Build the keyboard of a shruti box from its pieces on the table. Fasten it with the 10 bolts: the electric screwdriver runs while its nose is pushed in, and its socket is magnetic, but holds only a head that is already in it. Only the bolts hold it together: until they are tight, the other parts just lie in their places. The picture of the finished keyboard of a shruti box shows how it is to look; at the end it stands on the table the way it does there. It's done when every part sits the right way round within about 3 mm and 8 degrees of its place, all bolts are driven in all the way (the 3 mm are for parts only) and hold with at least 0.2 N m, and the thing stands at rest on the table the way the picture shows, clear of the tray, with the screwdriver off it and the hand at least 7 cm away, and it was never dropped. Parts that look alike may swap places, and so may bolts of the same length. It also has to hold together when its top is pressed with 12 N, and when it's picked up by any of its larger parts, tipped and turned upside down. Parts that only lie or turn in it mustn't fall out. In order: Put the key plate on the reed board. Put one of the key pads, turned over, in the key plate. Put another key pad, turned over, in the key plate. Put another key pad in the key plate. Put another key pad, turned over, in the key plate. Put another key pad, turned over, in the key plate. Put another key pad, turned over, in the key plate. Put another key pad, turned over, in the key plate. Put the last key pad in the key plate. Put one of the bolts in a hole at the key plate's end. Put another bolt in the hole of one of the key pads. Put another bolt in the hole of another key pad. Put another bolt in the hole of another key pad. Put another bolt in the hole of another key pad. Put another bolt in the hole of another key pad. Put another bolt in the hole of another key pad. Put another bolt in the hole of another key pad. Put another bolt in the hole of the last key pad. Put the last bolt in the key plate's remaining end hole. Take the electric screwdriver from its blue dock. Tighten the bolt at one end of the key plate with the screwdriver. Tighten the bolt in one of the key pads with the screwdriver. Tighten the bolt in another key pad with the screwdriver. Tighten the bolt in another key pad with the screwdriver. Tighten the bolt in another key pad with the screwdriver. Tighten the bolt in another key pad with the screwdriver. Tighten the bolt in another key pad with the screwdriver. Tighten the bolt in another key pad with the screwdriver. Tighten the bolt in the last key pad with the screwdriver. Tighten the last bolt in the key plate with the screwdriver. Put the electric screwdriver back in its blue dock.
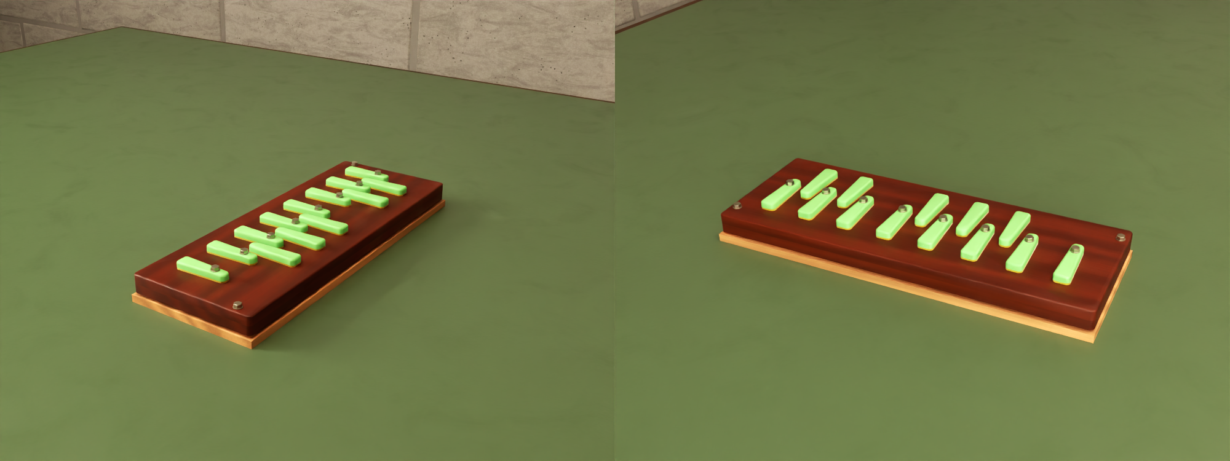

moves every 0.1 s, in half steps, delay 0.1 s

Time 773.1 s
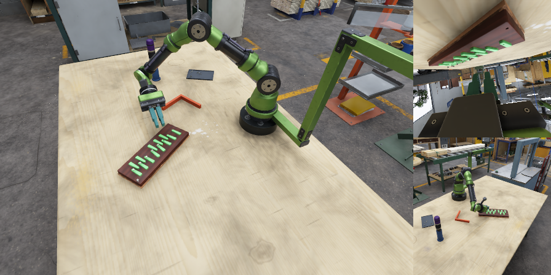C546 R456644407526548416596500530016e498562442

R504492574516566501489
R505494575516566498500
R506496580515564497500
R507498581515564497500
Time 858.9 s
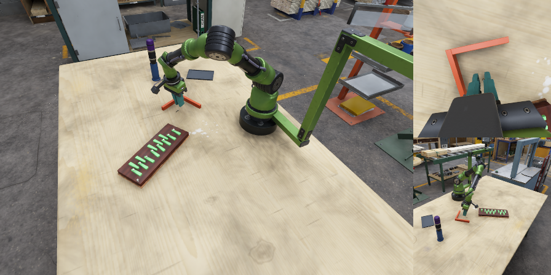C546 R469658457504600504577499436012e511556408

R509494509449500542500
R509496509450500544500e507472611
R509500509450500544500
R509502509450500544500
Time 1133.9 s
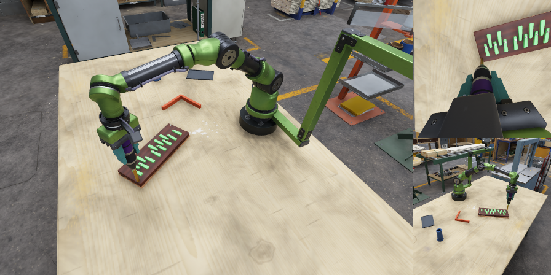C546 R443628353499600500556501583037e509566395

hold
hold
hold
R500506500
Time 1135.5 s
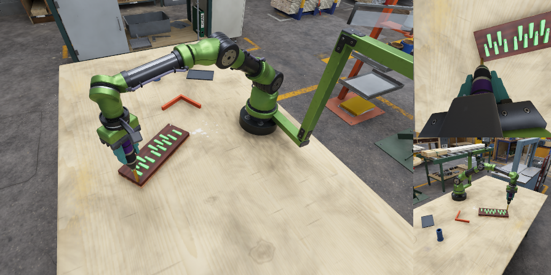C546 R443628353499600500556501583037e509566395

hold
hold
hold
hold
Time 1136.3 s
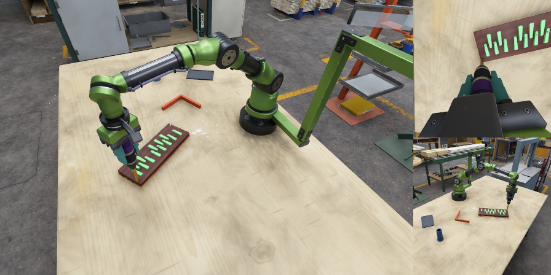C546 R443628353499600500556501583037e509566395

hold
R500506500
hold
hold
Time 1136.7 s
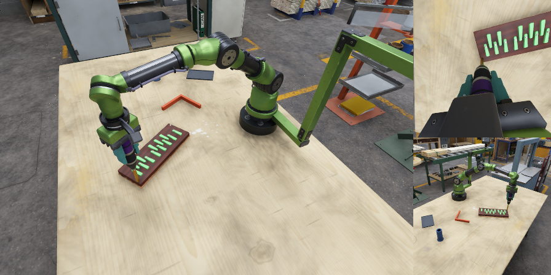C546 R443628353499600500556501583037e509566395

hold
hold
hold
hold
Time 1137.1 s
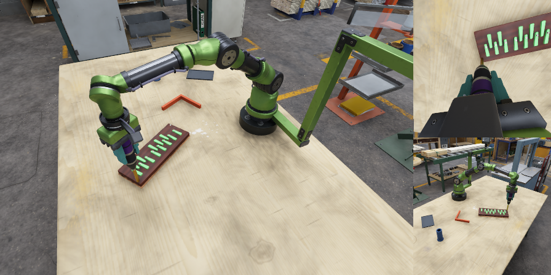C546 R443628353499600500555501584037e509566395

hold
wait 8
R500502500500498500500
R500496500500492500500
R500480500500492500500
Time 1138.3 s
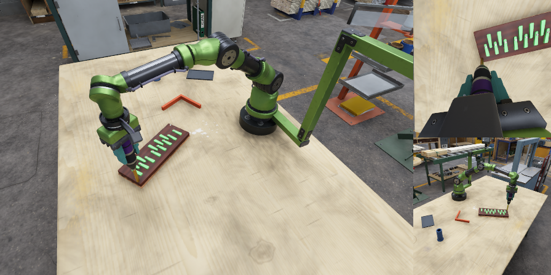C546 R443628353499600500555501584037e509566395

R500456500
R500444500
R500464500
R500486500
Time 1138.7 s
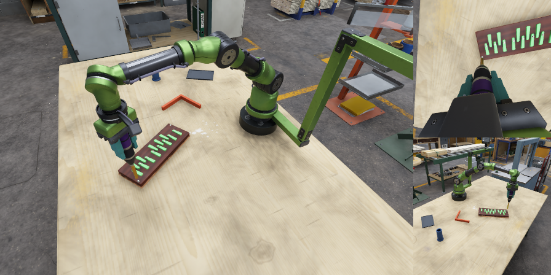C546 R443621353499600500552501585037e509566395

hold
hold
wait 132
R499492506
R501486514
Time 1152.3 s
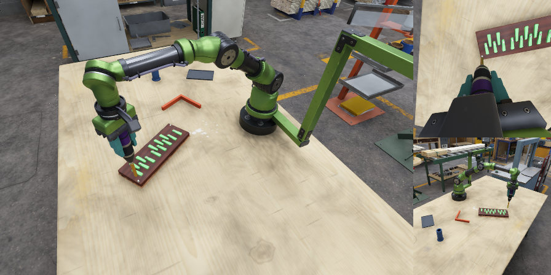C546 R443619353499600500552501585037e509566395

R498478531501502502500
R498472551501506502500
R497468571501508502500
R496470587500508503500
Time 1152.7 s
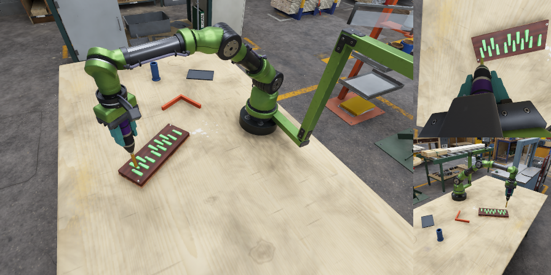C546 R443614363498600500555501584037e512559401

R495474595501508504500
R494480598502506503500
R494484598501506502500
R494486598501508502500
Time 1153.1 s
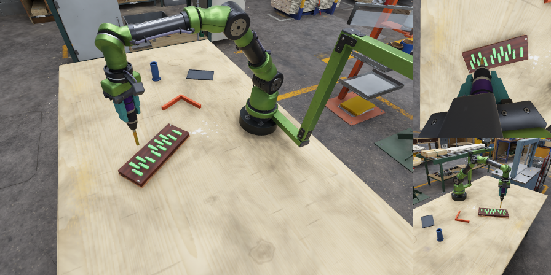C546 R442610381496600501559502581037e516552408

R494488598501508502500
R496490600501506502500
R495490602501506502500
R494490601502506503500
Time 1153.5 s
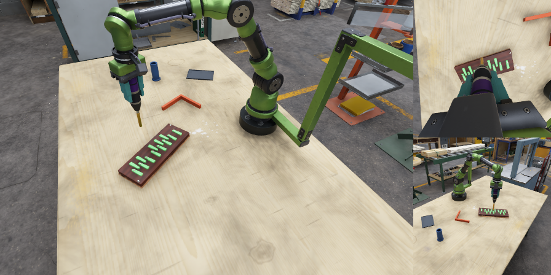C546 R441608402494600501563503578037e520547416

R494492601502506503500
R495494602501506502500
R496492604501508502500
R495494602501508502500
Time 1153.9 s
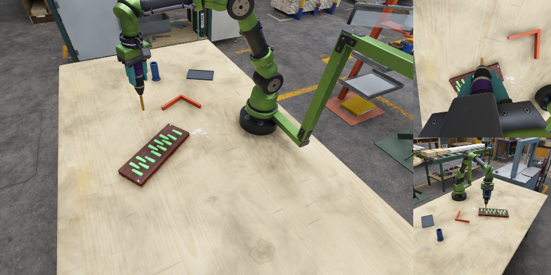C546 R439607424493600503566503575037e521544423

R494494601502506503500
R495496602502506503500
R495496602501506502500
R495496602501506502500
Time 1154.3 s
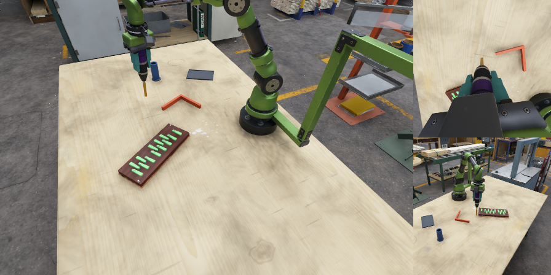C546 R438607446491599504570504572037e521544429

R494494601502506503500
R494494601502506503500
R494496601502506503500
R494498601502508503500
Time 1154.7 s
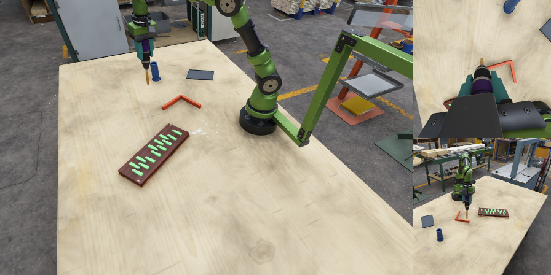C546 R437606467489599505573504568037e517546436

R494498601501508502500
R495498602501508502500
R495500602502508503500
R494500601502506503500
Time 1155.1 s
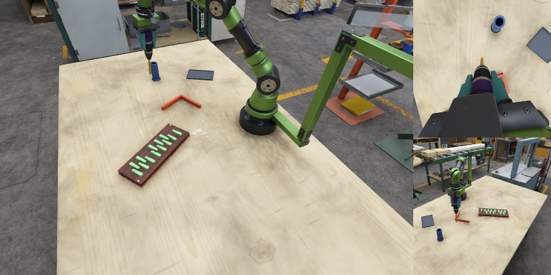C546 R436606489488599507577505564037e510551445

R494500598502506503500
R494500594502508503500
R495500582502508503500
R496504567502506503500
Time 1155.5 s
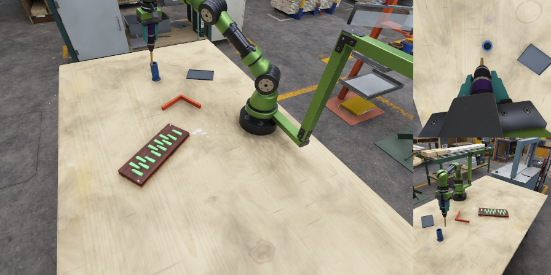C546 R434607512487599508580506560037e503562460

R498504548502506503500
R497502530
R498500514
R499498506
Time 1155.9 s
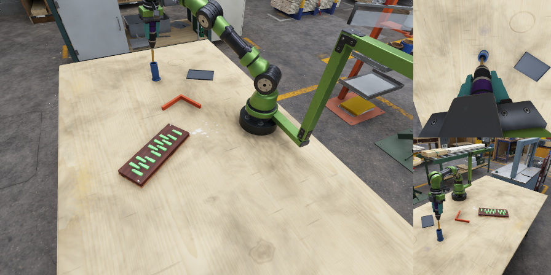C546 R434608519486598510582506557037e502567465

hold
R500498500
hold
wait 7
R500502500
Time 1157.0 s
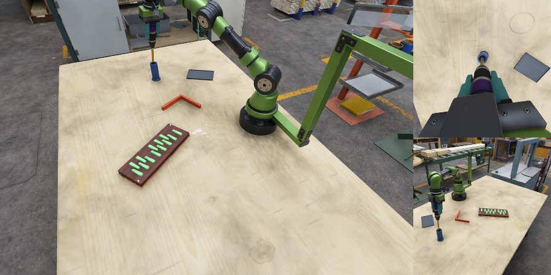C546 R434608519486598510582506558037e502567465

R498508501499500498500
R497520502498500497500
R497530502498500497500
R494540502496500495500
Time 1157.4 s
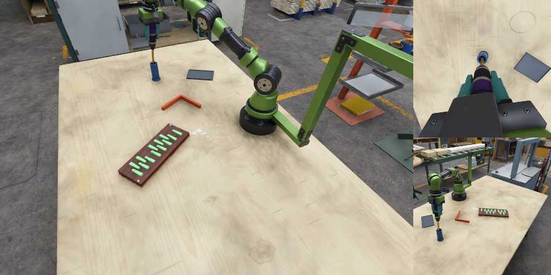C546 R433611519487599509582505557037e501569466

R491548504496500495500
R491552509496500495500
R491552509496500495500
R492548506496500495500
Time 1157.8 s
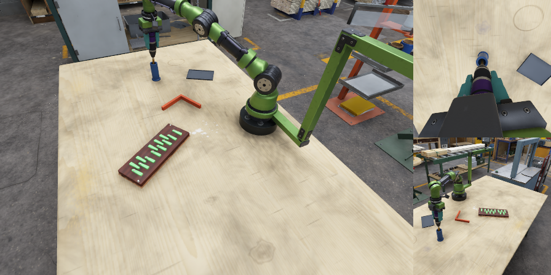C546 R431623521491599506582504557037e497577470

R492542503496500495500
R496530501
R498520501499500498500
R498510501499500498500
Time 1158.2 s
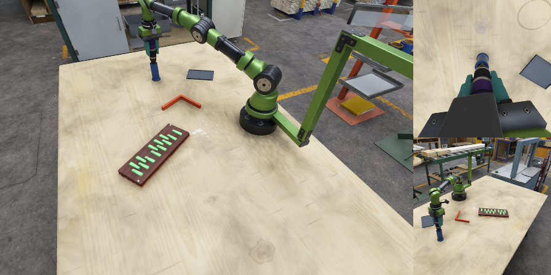C546 R430630521494600504582503557037e496582472

R500508503
R498504501
R500504500499500498500
hold
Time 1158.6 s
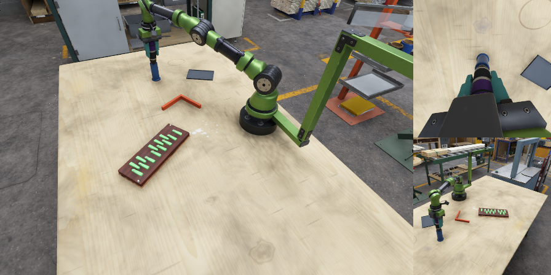C546 R430632522495600503582502557037e495585473

hold
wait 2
R500500500502500499519
R500504500
hold
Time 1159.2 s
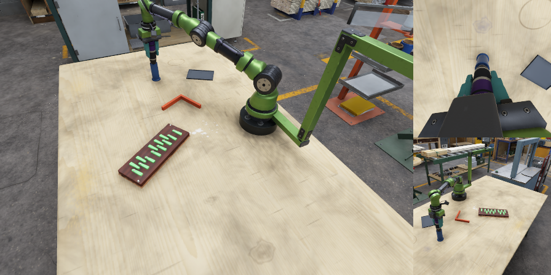C546 R430632522495600504582502557037e495586474

hold
hold
hold
hold
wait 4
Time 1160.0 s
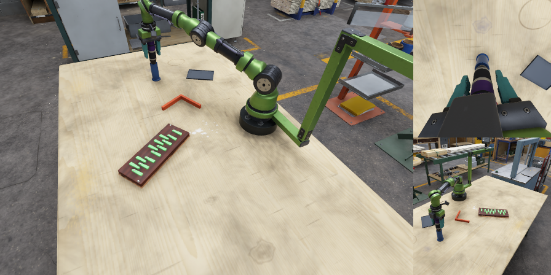C546 R430632522495600504582502557056e495586473

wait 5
R500494500501500502500
R500486500501500504500
R498472501503500508500
R498458501507500510500
R498444501508500511500
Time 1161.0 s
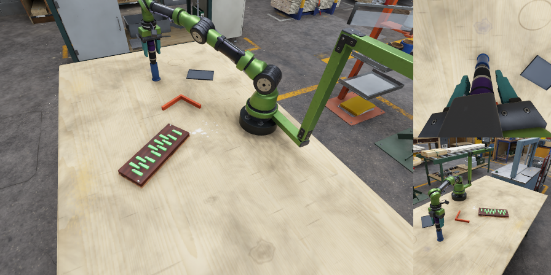C546 R430630522493600505582503557056e496582472

R498438501508500511500
R500442503507500510500
R500448500506500508500
R500460500504500505500
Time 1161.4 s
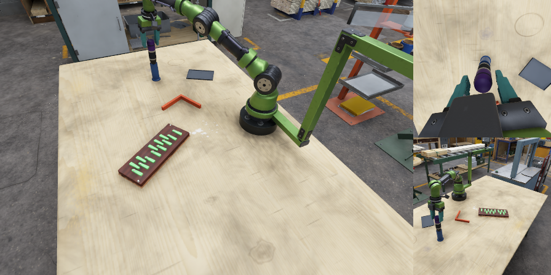C546 R430616522484598511581507558056e500571467

R500472500502500503500
R501488502
R500496500
hold
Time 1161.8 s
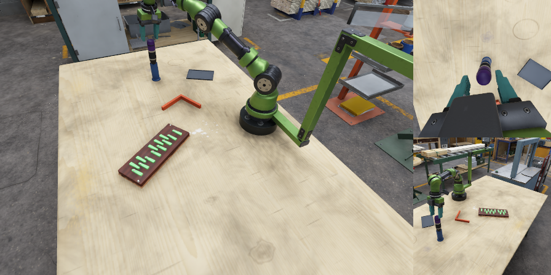C546 R430611522482598513581508558056e500570467

hold
hold
hold
hold
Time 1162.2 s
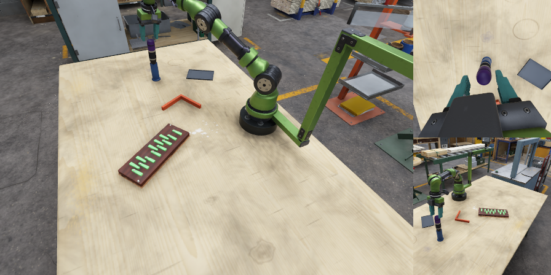C546 R430611522482598513581508558056e500570467

hold
hold
hold
hold
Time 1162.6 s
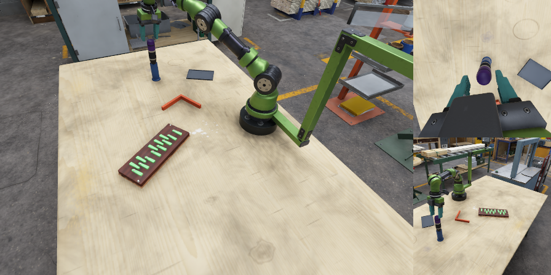C546 R430611522482598513581508558056e500570467

done
